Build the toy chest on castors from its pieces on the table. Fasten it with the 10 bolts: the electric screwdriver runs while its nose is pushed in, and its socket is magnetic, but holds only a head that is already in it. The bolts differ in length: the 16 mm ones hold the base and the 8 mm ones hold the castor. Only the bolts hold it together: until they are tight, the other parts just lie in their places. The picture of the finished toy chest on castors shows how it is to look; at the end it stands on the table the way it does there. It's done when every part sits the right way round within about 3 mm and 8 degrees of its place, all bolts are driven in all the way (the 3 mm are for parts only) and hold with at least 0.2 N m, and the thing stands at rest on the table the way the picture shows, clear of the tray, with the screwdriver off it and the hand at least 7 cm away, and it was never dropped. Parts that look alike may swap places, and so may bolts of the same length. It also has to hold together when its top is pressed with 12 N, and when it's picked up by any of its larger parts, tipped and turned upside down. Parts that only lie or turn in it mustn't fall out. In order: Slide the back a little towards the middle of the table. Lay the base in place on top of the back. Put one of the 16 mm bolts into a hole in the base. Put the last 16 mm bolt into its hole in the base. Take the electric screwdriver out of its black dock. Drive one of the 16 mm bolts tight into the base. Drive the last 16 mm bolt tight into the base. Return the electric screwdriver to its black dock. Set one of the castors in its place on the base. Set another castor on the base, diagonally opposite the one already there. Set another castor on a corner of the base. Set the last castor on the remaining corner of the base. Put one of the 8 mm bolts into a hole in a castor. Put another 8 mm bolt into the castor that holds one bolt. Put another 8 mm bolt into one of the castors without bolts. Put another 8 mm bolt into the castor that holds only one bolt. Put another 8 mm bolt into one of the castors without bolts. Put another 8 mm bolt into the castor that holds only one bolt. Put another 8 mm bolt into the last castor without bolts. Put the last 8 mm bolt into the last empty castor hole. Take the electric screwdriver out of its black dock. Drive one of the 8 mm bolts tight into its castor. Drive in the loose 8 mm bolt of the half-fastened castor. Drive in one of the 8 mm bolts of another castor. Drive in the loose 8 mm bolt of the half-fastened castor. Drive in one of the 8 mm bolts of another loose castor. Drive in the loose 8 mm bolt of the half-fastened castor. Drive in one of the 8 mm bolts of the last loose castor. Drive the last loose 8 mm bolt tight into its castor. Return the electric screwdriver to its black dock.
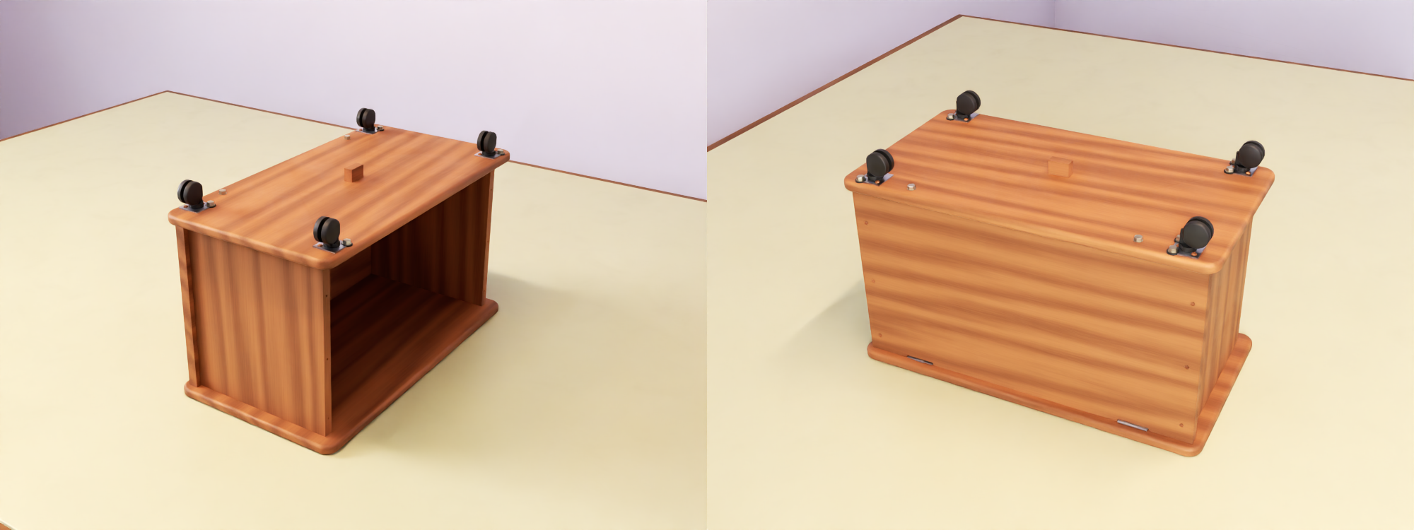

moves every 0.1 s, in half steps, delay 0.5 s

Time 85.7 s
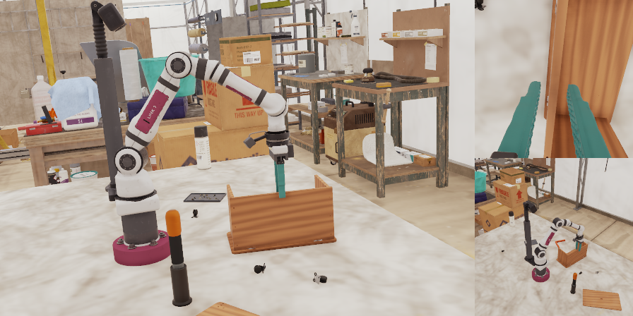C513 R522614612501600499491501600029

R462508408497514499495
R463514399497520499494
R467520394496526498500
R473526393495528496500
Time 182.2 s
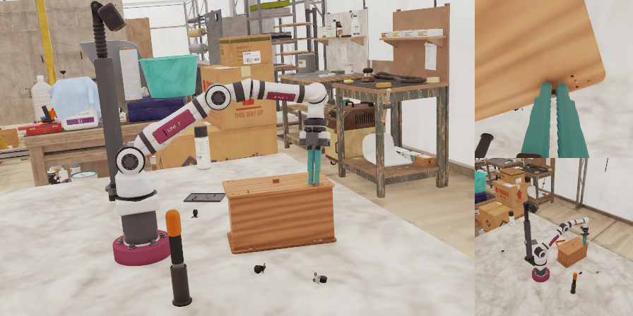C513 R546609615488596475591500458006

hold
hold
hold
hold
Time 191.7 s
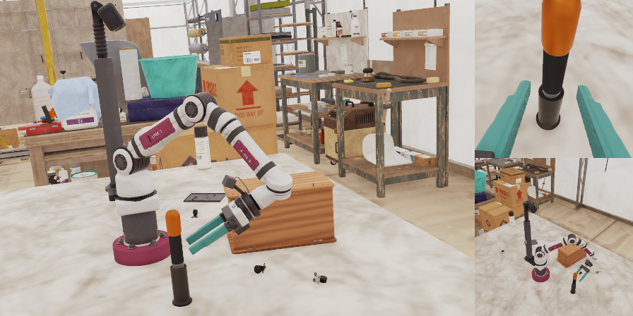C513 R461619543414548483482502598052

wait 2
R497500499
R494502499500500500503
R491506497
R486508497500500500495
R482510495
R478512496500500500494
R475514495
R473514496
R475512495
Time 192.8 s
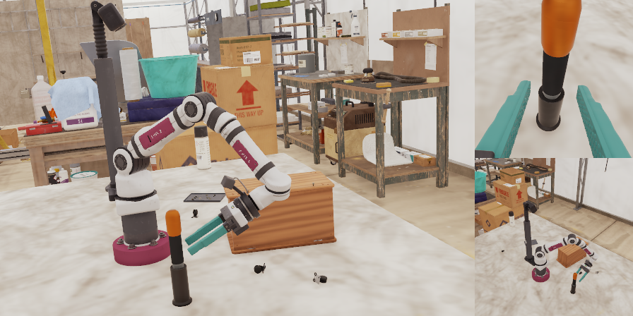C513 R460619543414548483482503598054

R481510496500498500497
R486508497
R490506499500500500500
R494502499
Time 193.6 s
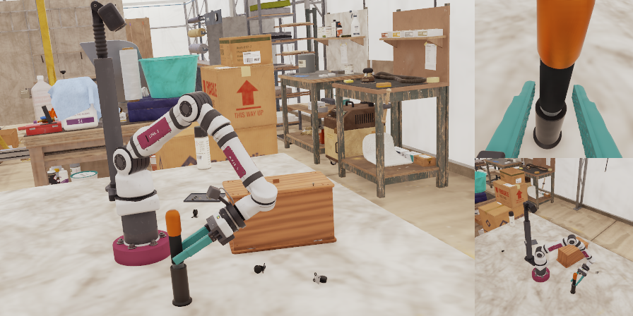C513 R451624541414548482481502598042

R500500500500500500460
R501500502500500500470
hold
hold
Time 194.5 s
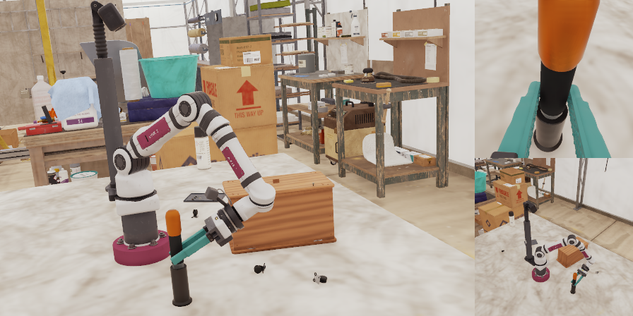C513 R450624541414548482481503598029

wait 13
R501496502
R501490502
R501476502
R500464500
R500448500
R498434501
R498422501
R498414501
R503414505499498503500
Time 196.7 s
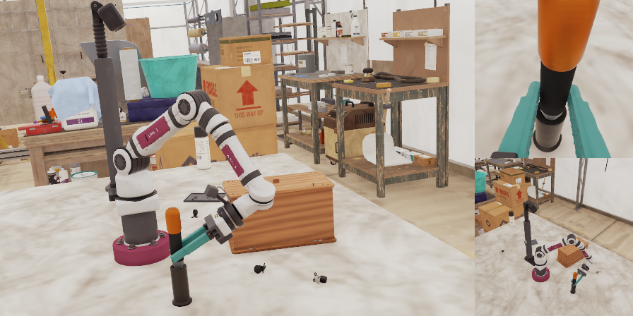C513 R450622541414548482481502598029

R511418512499494503500
R521430527499488503500
R530440540499482503500
R542452559499474503500
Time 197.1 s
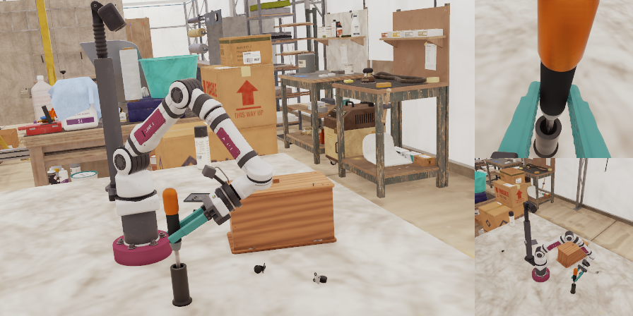C513 R450609541414548482481503598029

R552464574500468500500
R558470582500464500500
R560474585501462502500
R560476590501462502500
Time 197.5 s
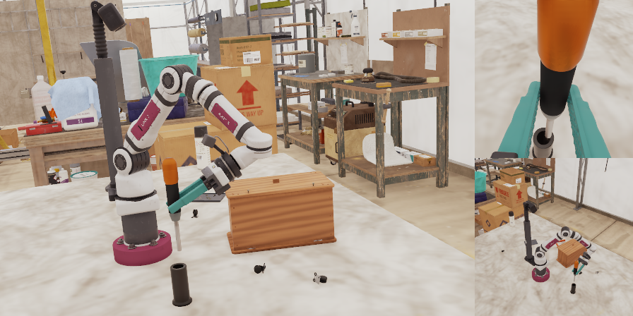C513 R452592544415548478476503597029

R561478591502462499500
R562478588502462499500
R564476587500462500500
R564476587501462502500
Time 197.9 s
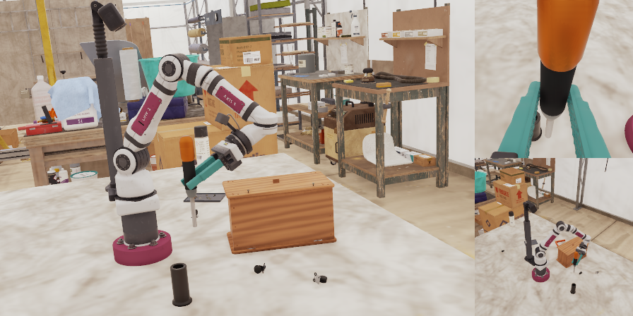C513 R462584557422547459455504589029

R565480586501462502500
R562484581500464500500
R556488576502466499500
R548490564502472499500
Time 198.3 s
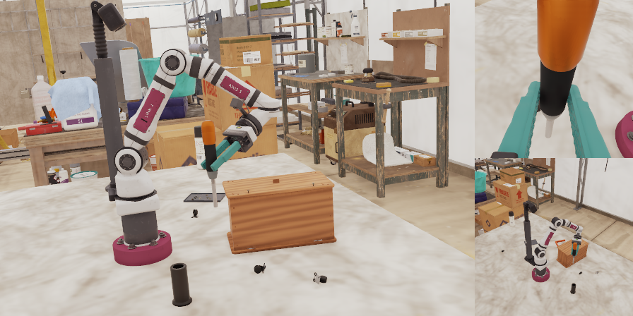C513 R476579576437547439432503573029

R538492549500478500500
R525498534500486500500
R513502520500492500500
R506504508500496500500
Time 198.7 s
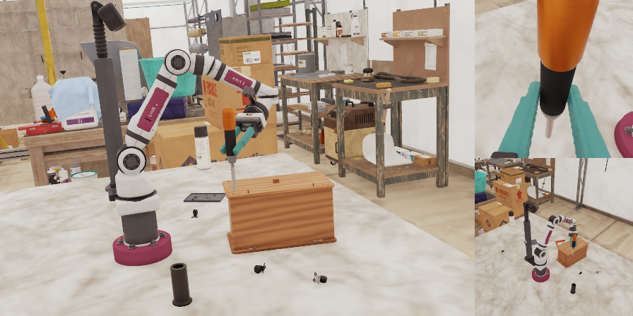C513 R487575591453547425416503555029

hold
hold
hold
hold
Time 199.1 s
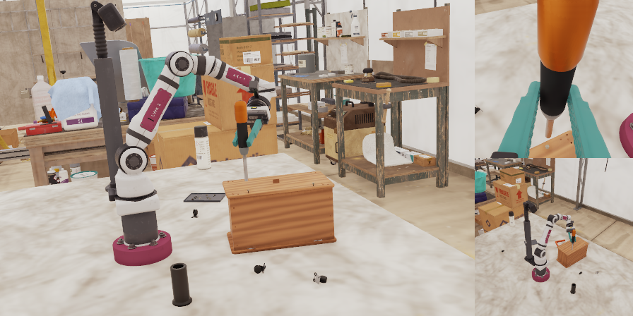C513 R497573604468547418408503538029

hold
hold
hold
hold
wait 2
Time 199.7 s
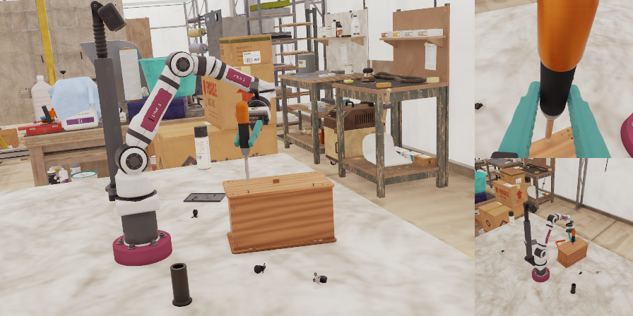C513 R497573605469547417407503536029

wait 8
R500500500
R500504500
R499510503
R499516503
R501518502
R501516502
R500512500
R500508500
R498506501
hold
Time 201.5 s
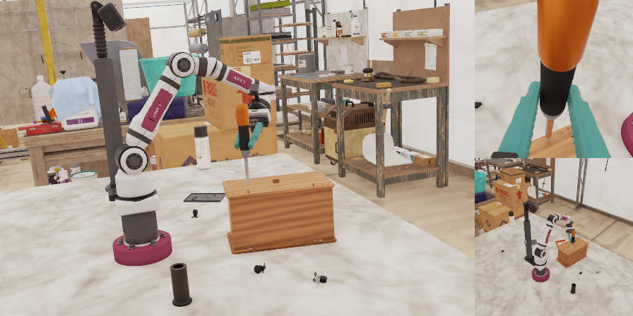C513 R497575605469547417407503536029

hold
hold
hold
hold
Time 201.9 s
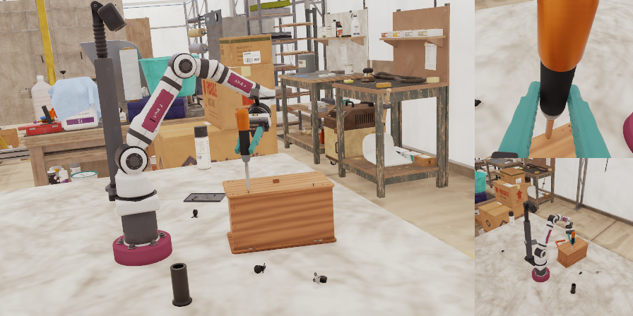C513 R497578605469547417407503536029

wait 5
R501500502
R501502502
R500504500
R500504500
R500504500
R501504502
R500504500
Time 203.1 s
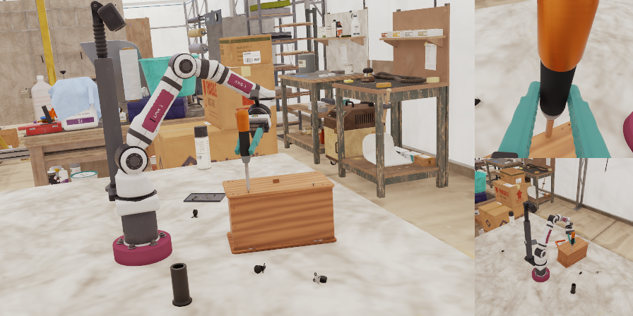C513 R497579606469547417407503536029

R500504500
R500504500
hold
hold
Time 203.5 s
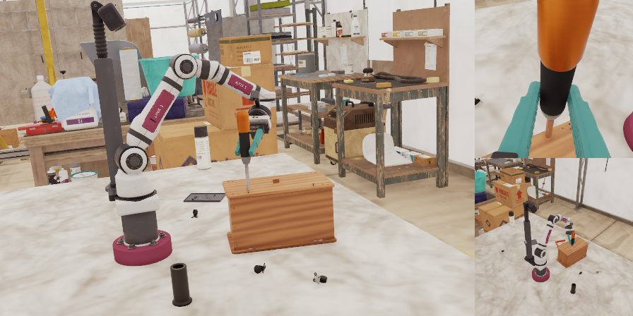C513 R497580606469547417407503536029

hold
hold
hold
hold
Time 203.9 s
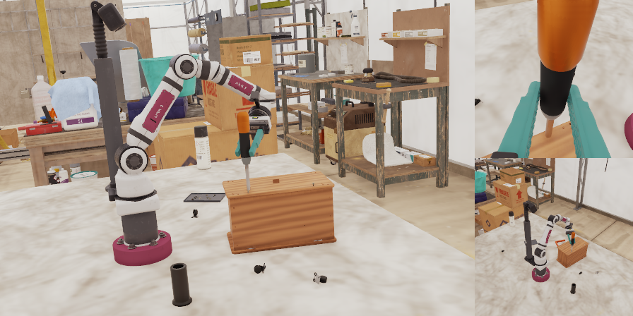C513 R498580606470547417407503536029

hold
R498504501
R498506501
hold
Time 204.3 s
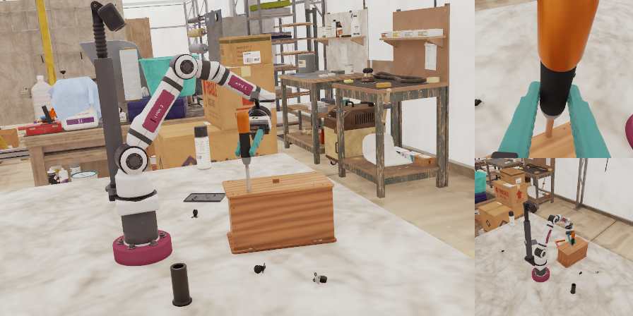C513 R498580606470547417407504536029

R499504503
hold
hold
R498506501
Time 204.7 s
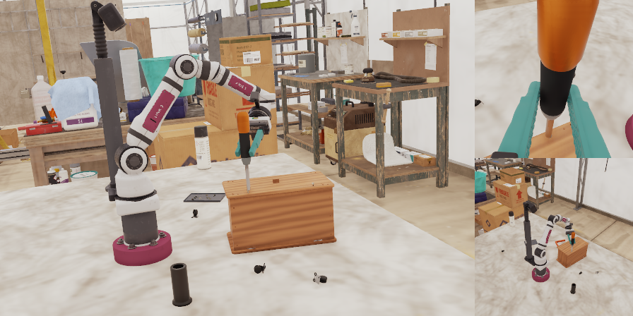C513 R498580605470546417407504536029

R499506503
hold
hold
hold
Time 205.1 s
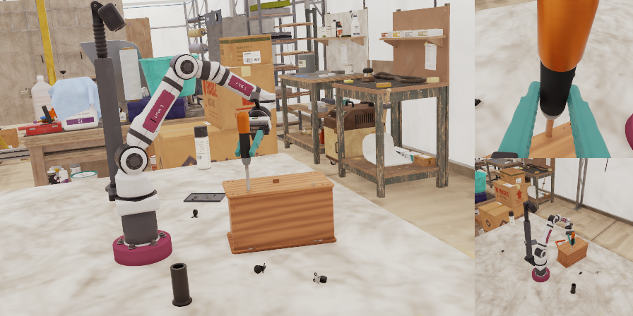C513 R498580606470546417407504536029

hold
hold
hold
hold
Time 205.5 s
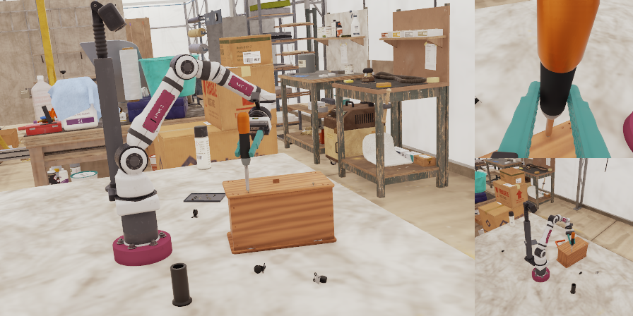C513 R497581606469547417407502536029

R500504500
hold
hold
R502504499
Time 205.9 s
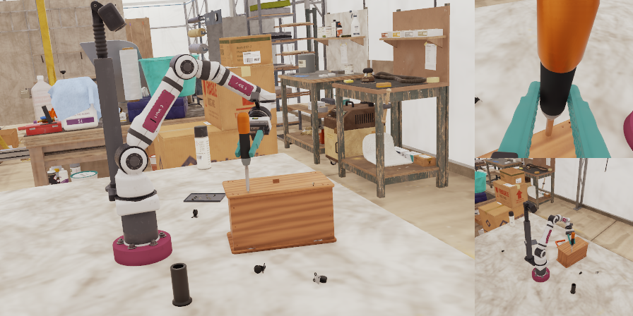C513 R497581606469547418407502536029

hold
hold
R499504498
hold
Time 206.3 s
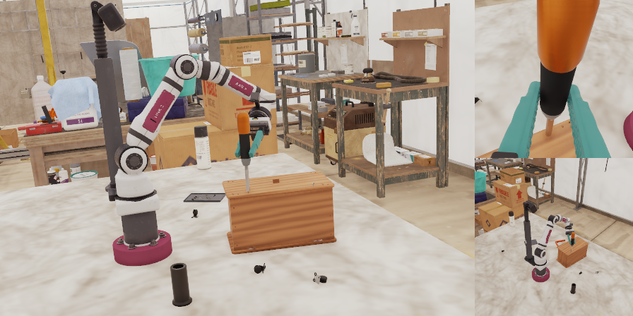C513 R497581606469547417407503536029

hold
hold
R502504499
hold
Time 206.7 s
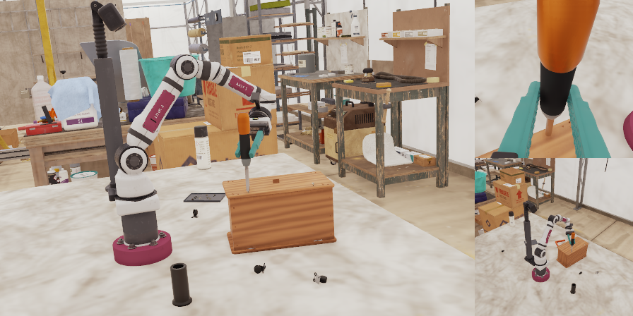C513 R497581606469547418407502536029

hold
R500504500
hold
hold
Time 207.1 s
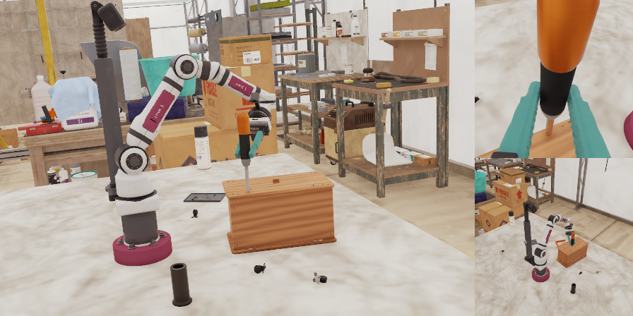C513 R497581606469548418407503536029

hold
R502504499
hold
hold
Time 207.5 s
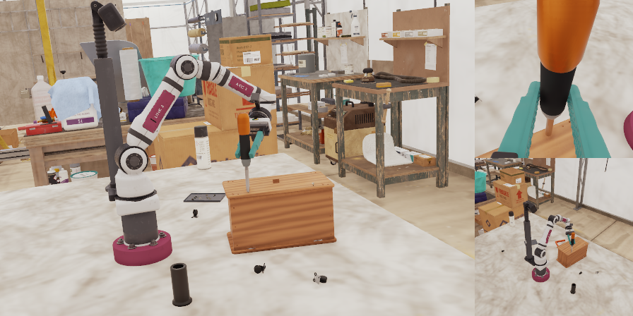C513 R497581606469547418407502536029

R500504500
hold
hold
R502504499
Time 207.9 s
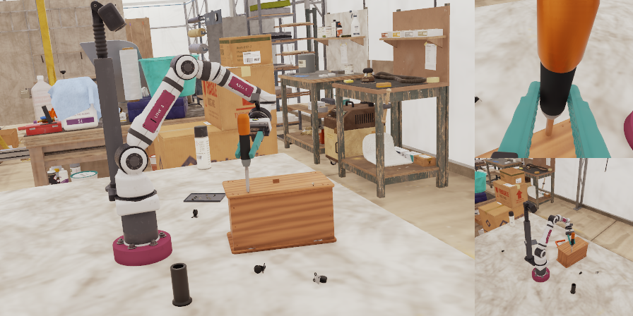C513 R497582606469547417407502536029

R501506497
hold
R500504500
hold
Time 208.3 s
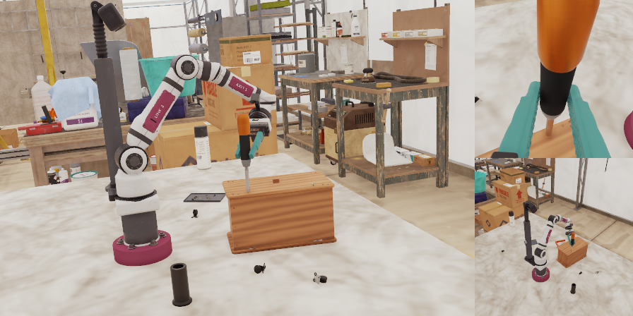C513 R497582606469547417407502536029

hold
hold
hold
hold
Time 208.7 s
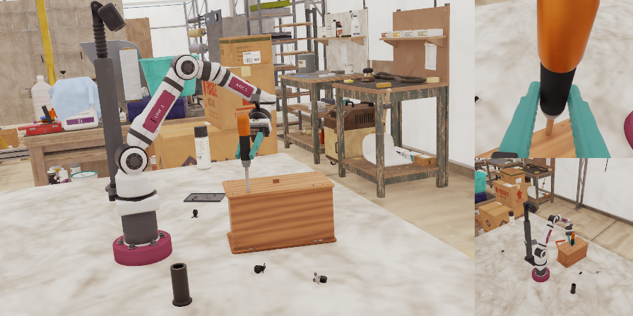C513 R497582606469548418407502536029

R502506499
hold
R500504500
hold
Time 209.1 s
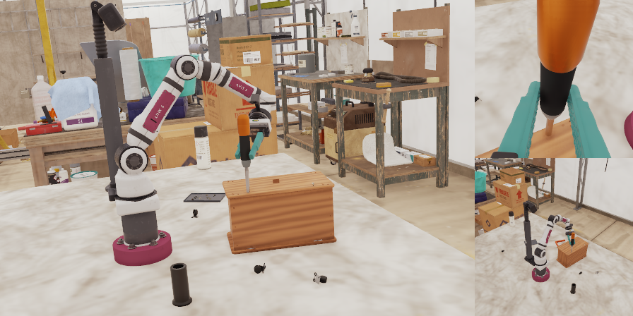C513 R497582606469547417407502536029

hold
hold
hold
hold
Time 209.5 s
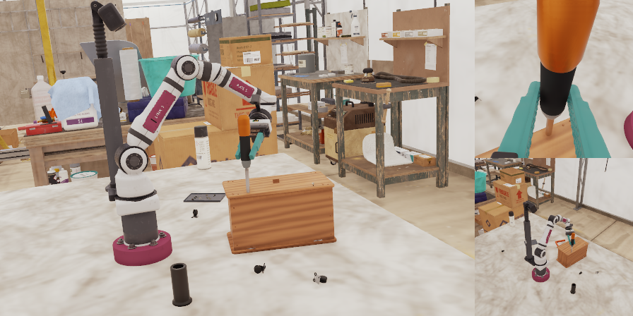C513 R497582606469547417407502536029

hold
hold
hold
hold
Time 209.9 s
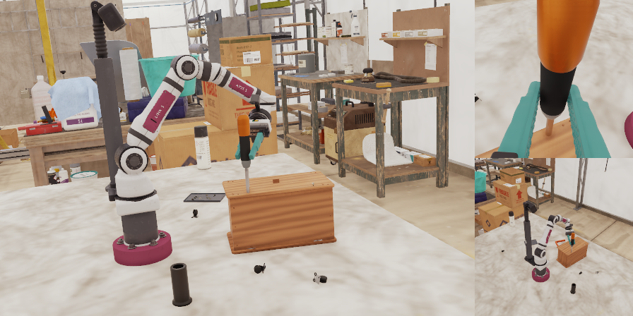C513 R497582606469547417407503536029

hold
hold
hold
hold
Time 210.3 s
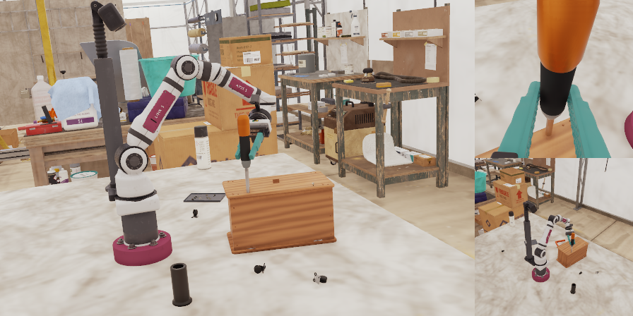C513 R497582606469547417407503536029

R502504499
hold
hold
R500504500
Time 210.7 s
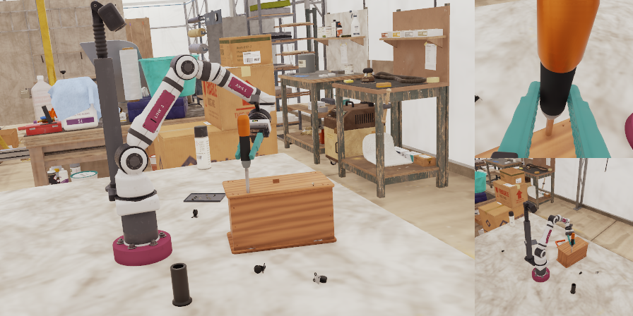C513 R497582606470547417407503535029

hold
hold
R502504499
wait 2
R500504500
hold
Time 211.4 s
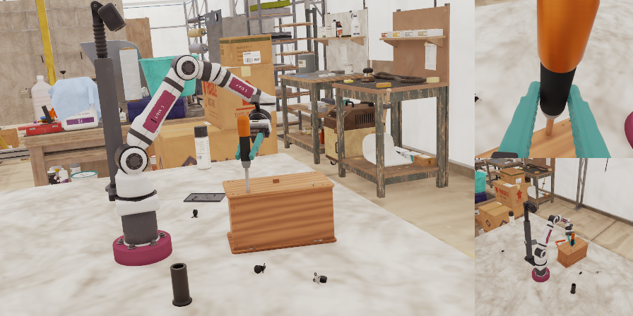C513 R497583606469547417407503536029

hold
hold
hold
hold
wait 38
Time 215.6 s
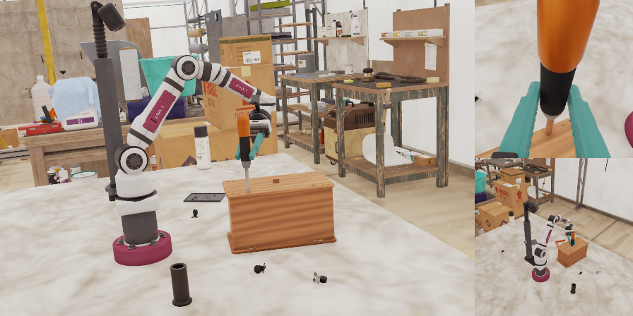C513 R497583606469547417407503536029

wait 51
R500502500
R500500500
R500498500
R500498500
R500496500
R500496500
R500494500
R501488502
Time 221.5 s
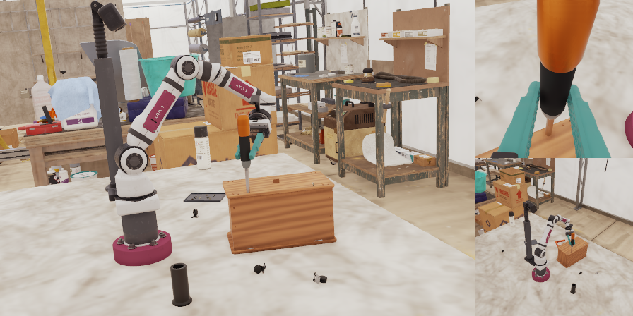C513 R497582606469547417407503536029

R501482502
R500480500
R503474501
R511470502500496500500
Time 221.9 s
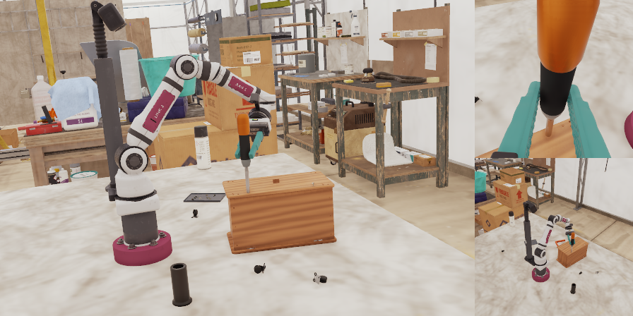C513 R497582606469547417407503536029

R524468503500492500500
R544470504498488501500
R568478505498484501500
R589486507499478498500
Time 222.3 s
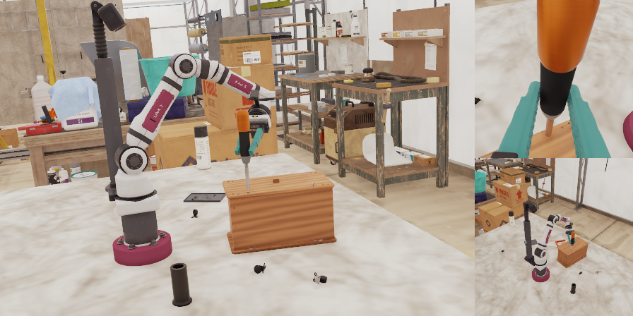C513 R497579606469548418407503536029

R605492509499472498500
R614496512499468498500
R613500511499468498500
R605502509499470498500
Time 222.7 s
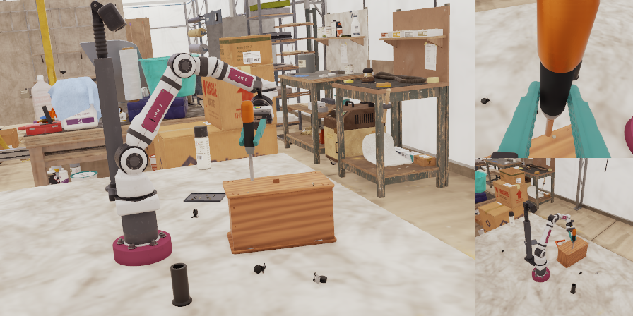C513 R502573607473548416405503532029

R589504507499474498500
R572506507499478498500
R551506504499484498500
R531506503
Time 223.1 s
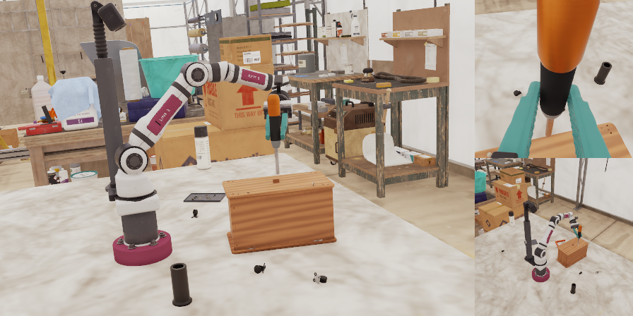C513 R523571609487548413401502516029

R516506502
R506502501500498500500
R500500500500498500500
hold
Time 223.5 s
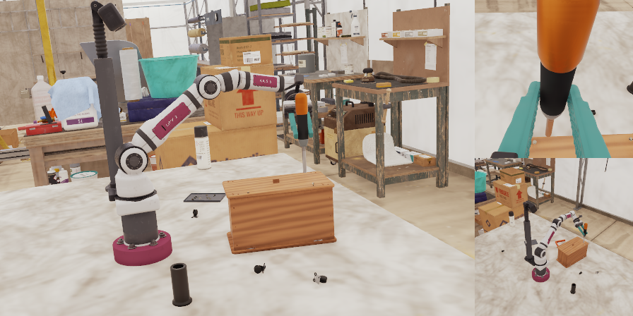C513 R541572610502547412400502499029

hold
hold
hold
hold
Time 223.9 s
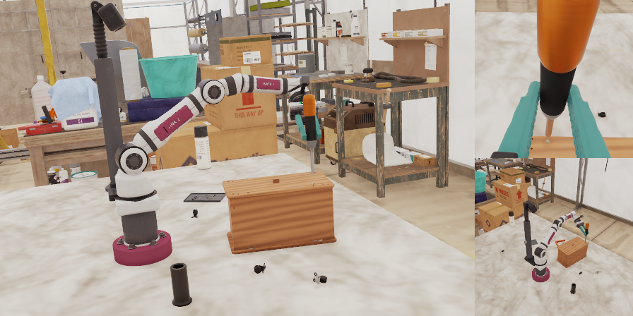C513 R546573610506547412400502495029

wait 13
R501500502
R499506503
R499512503
R499518503
R499520503
R499518503
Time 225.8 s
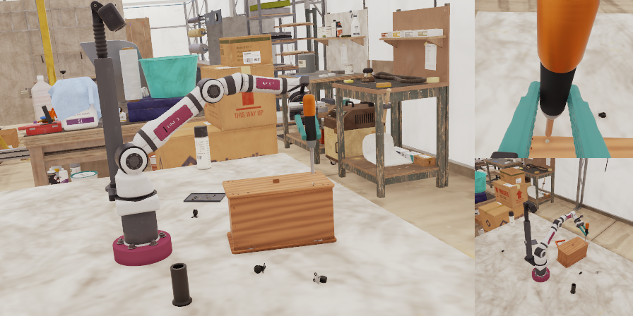C513 R545573610506547412400502494029

R499514503
R500508500
R500504500
hold
